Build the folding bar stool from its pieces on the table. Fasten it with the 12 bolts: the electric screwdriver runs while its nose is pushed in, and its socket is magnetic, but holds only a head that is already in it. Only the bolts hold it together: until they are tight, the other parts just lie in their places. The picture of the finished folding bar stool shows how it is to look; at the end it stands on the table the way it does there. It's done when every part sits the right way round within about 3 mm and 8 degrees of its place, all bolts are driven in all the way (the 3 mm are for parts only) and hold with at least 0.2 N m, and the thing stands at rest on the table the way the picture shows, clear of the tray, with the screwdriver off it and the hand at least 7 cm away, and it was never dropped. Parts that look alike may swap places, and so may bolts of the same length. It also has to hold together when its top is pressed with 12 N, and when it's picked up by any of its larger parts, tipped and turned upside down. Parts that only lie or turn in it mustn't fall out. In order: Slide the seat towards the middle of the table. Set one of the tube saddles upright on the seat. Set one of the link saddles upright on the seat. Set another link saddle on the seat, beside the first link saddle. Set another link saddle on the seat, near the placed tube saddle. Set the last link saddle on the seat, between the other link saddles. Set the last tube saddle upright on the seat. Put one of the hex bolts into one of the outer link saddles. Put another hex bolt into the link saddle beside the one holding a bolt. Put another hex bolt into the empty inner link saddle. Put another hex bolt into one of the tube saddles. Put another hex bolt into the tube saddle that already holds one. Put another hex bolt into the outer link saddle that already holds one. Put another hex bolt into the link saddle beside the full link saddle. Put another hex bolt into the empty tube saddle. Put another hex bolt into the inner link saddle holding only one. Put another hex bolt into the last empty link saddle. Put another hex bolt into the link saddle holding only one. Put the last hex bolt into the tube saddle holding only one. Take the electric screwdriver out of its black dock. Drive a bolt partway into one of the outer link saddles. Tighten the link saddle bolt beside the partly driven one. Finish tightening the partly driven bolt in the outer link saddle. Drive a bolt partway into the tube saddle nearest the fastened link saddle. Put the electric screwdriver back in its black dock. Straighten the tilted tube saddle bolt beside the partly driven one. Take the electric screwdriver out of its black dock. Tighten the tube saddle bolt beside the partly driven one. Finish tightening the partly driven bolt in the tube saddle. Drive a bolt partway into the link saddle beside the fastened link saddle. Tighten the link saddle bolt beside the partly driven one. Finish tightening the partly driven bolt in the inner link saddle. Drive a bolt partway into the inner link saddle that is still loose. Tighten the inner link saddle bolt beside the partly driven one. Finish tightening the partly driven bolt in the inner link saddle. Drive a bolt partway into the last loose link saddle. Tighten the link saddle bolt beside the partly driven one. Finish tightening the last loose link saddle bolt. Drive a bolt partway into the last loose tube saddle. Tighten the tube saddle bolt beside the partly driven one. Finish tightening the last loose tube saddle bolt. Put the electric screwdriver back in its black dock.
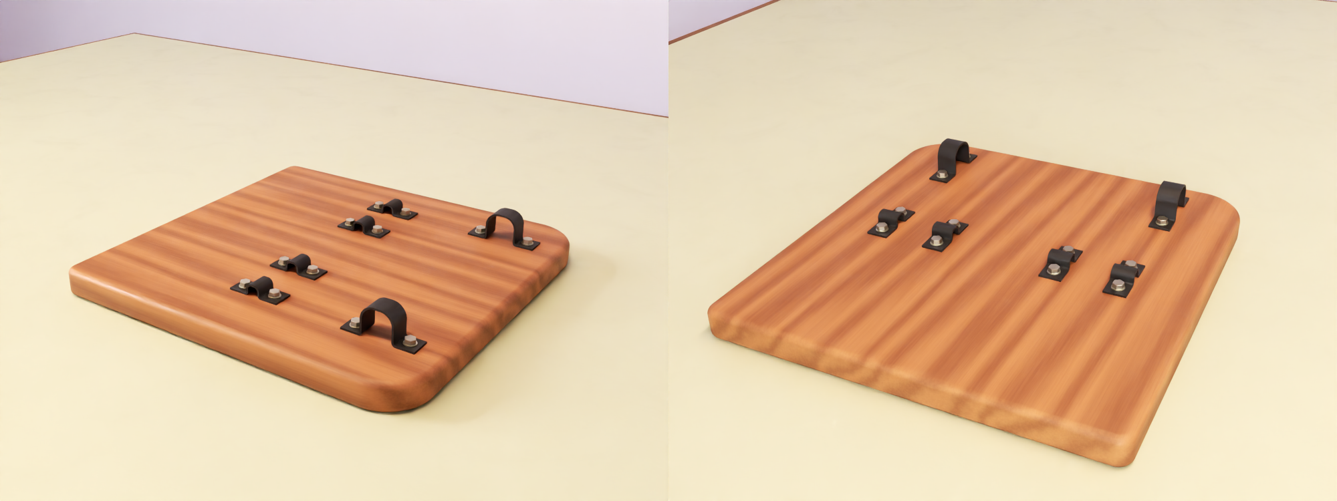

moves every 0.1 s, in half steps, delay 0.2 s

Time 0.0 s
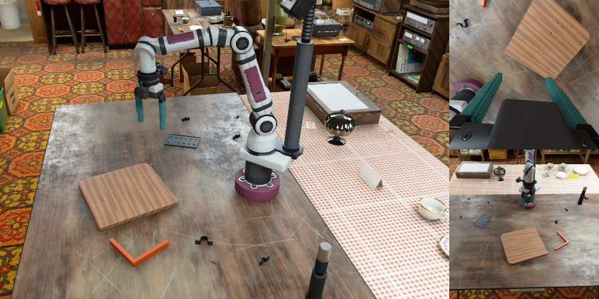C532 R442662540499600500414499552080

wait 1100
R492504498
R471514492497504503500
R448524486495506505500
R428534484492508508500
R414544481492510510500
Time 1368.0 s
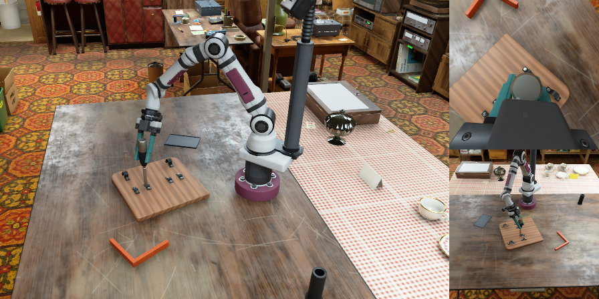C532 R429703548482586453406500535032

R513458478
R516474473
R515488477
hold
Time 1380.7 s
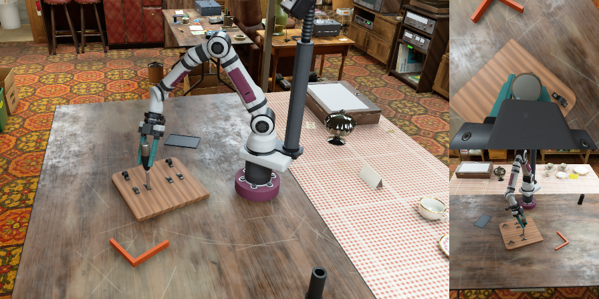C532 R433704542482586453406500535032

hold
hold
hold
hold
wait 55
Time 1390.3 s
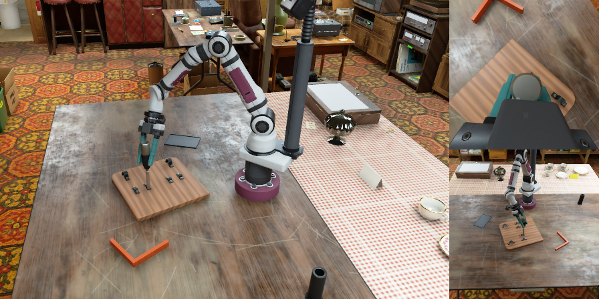C532 R433702542482587453406500535032

R458472476
R460484477
R469492481
R484496488
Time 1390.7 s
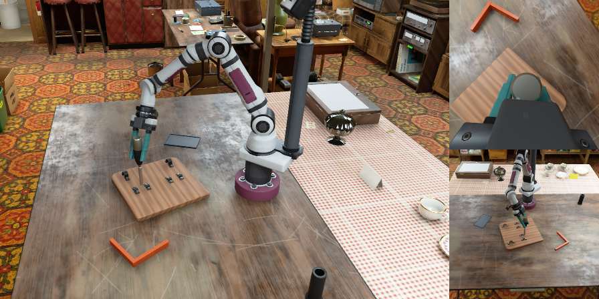C532 R426695538483587454406500535032

hold
hold
hold
hold
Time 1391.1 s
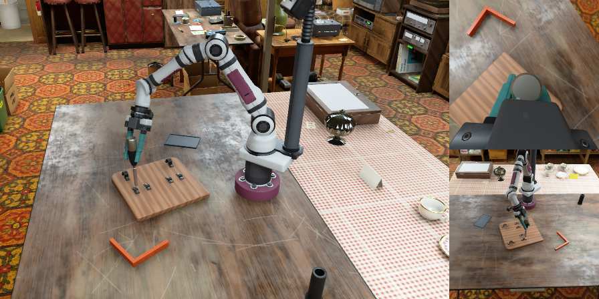C532 R423695536482587453406500535032

R500500500
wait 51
R503502497503500503500
R505508485511500505500
R509514477517500508500
R511516476519500508500
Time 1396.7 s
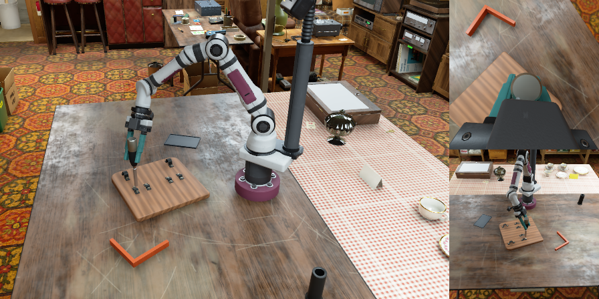C532 R424696535481587455407498535032

R511516478519500508500
R510514482521500509500
R507512485515500507500
R504508493507498504500
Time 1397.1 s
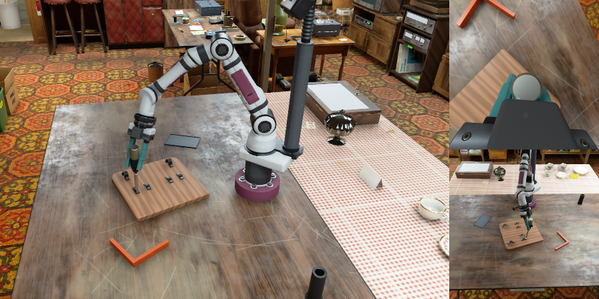C532 R426700530475591467407487535032

R500504498
hold
hold
hold
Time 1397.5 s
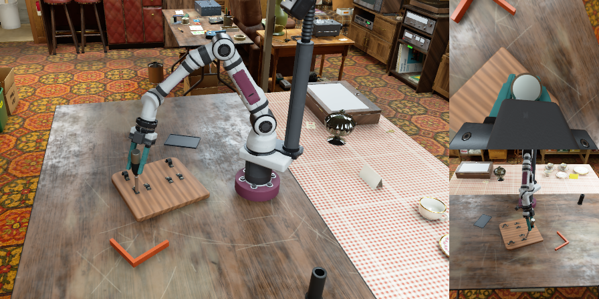C532 R426701529473592472407483533032

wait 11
R502500502
hold
hold
hold
hold
hold
hold
hold
hold
R500504502
R500508502
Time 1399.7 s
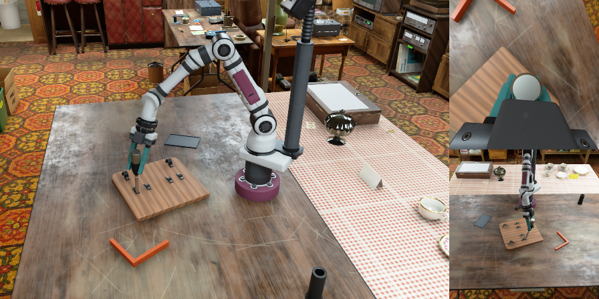C532 R426702529473592472407483533032

hold
hold
hold
hold
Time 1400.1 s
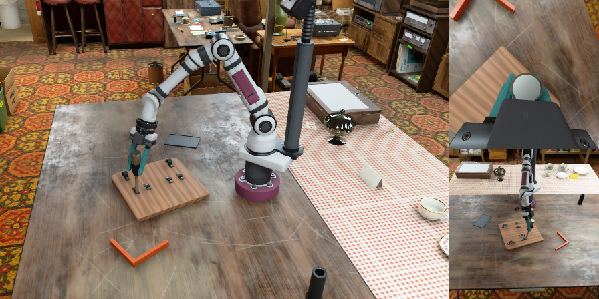C532 R426703530473592472407483533032

hold
hold
hold
hold
R502502502
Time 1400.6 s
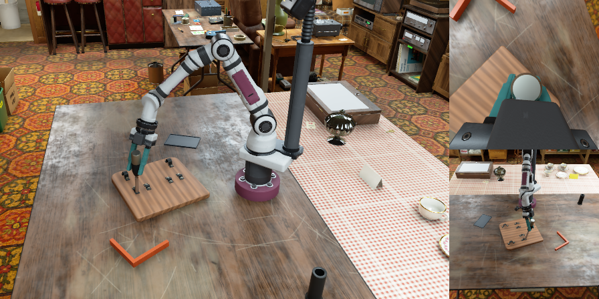C532 R426703530473592472407483533032

hold
hold
hold
hold
hold
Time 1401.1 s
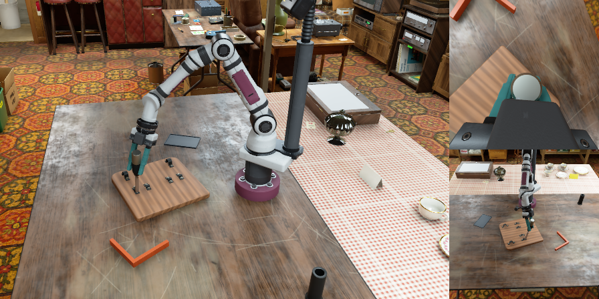C532 R426703530473592472407483533032

hold
hold
R498500502498500498500
R494498509491500496500
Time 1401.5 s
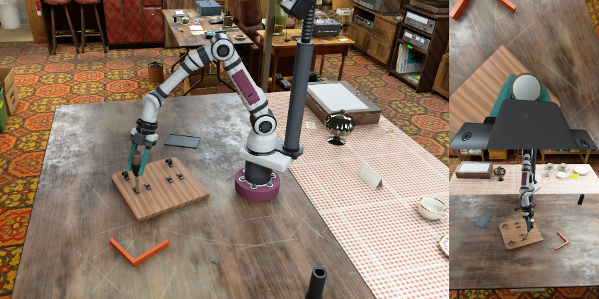C532 R426703530473592472407483533032

R492496517483502492500
R491496523479502491500
R491496523481500492500
R491496523481500492500
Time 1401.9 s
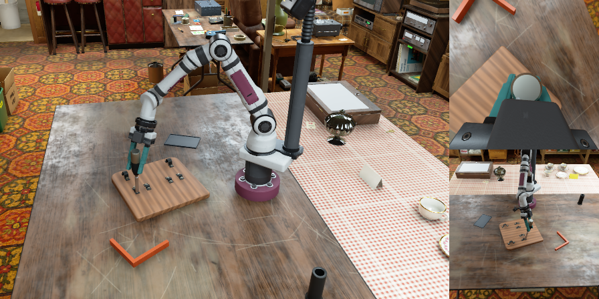C532 R425703532476591466407488534032

R492498519483500492500
R494498511
hold
hold
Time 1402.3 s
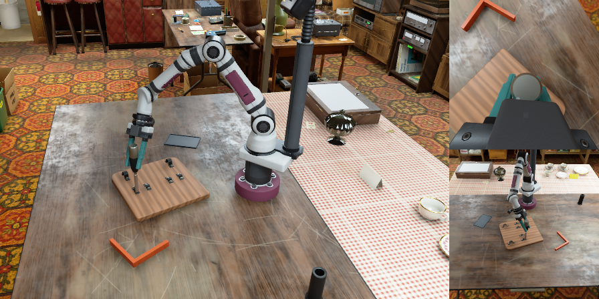C532 R424702536482587453406499535032

hold
hold
hold
hold
hold
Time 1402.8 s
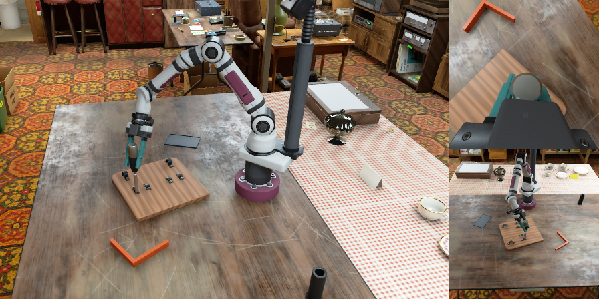C532 R423702536482586453406500535032

R500502502
R502506500
R502510500
R502510500
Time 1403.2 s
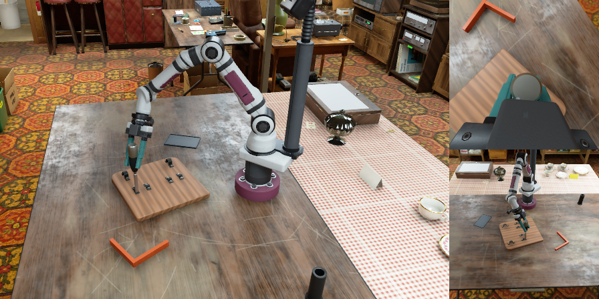C532 R423702536482586453406500535032

hold
hold
hold
hold
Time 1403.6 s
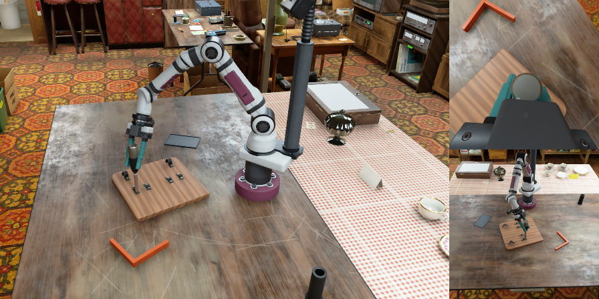C532 R423702536482586453406499535032

hold
hold
hold
hold
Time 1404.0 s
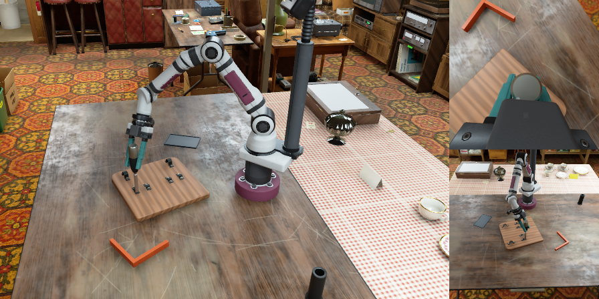C532 R423703536482586453406499535032

hold
hold
hold
hold
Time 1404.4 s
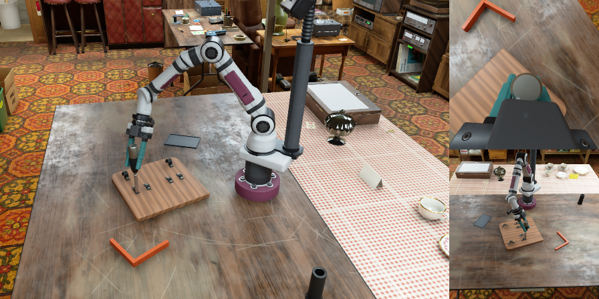C532 R423703536482586453406499535032

hold
hold
hold
hold
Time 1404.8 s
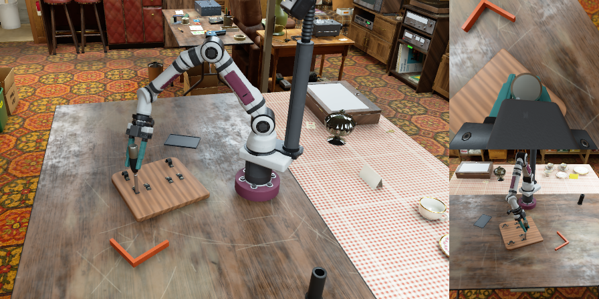C532 R423703536482586453406499535032

hold
hold
hold
hold
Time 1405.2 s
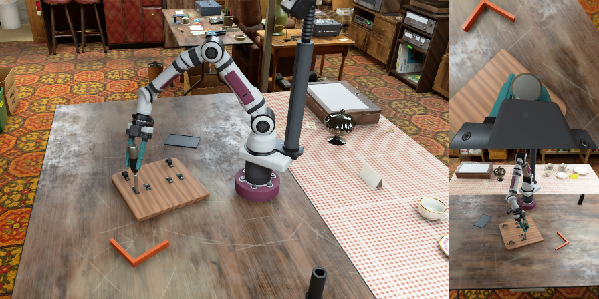C532 R423703536482586453406499535032

hold
hold
hold
hold
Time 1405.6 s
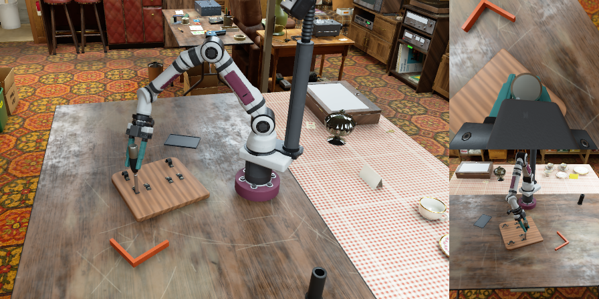C532 R423703536482586453406499535032

hold
hold
hold
hold
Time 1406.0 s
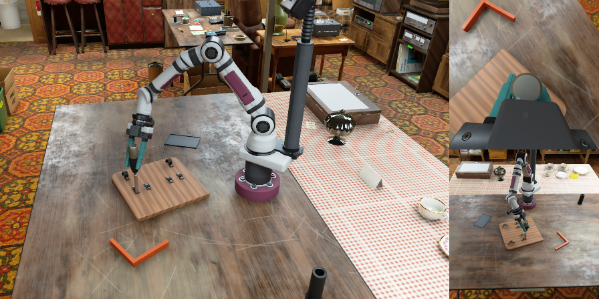C532 R423703536482586453406499535032

hold
hold
hold
hold
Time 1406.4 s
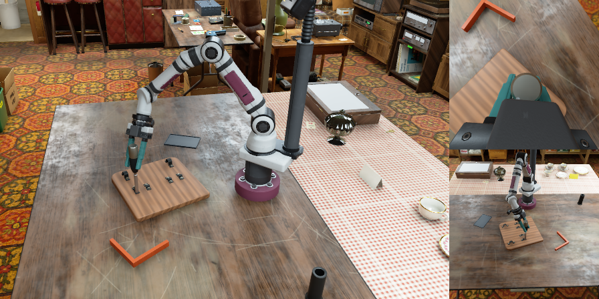C532 R423703536482586453406499535032

hold
hold
hold
hold
